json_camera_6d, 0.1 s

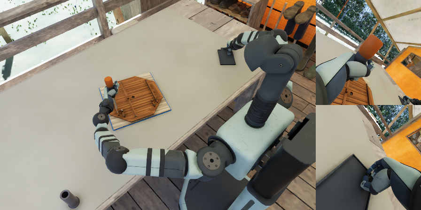R 467 -354 1517, 5 51 86, 5 -86 50, 2, tips 14 29 90, 15 50 92, 6 36 62, -8 34 55. L -176 -96 1083, 76 -55 34, 64 59 -49, 0, tips 30 -53 86, 17 -31 58, 5 -30 57, -8 -28 51. Base. Camera 994, -4 -62 -79
{"right": {"position": [0.467, -0.354, 1.517], "rotation": [-0.998, -0.019, 0.063, 0.048, -0.862, 0.504], "gripper": 0.002, "thumb": [0.014, 0.029, 0.090], "index": [0.015, 0.050, 0.092], "middle": [0.006, 0.036, 0.062], "ring": [-0.008, 0.034, 0.055]}, "left": {"position": [-0.176, -0.096, 1.083], "rotation": [-0.072, -0.587, -0.806, 0.644, 0.590, -0.487], "gripper": 0.000, "thumb": [0.030, -0.053, 0.086], "index": [0.017, -0.031, 0.058], "middle": [0.005, -0.030, 0.057], "ring": [-0.008, -0.028, 0.051]}, "base": [0.000, 0.000, 0.000]}

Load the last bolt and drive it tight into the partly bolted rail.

{"right": {"position": [0.468, -0.351, 1.515], "rotation": [-0.998, -0.019, 0.063, 0.048, -0.862, 0.505], "gripper": 0.002, "thumb": [0.014, 0.028, 0.090], "index": [0.015, 0.050, 0.092], "middle": [0.006, 0.036, 0.062], "ring": [-0.008, 0.034, 0.055]}, "left": {"position": [-0.176, -0.097, 1.082], "rotation": [-0.069, -0.588, -0.806, 0.644, 0.590, -0.486], "gripper": 0.001, "thumb": [0.028, -0.055, 0.085], "index": [0.019, -0.038, 0.047], "middle": [0.005, -0.039, 0.048], "ring": [-0.008, -0.038, 0.045]}, "base": [0.000, 0.000, 0.000]}
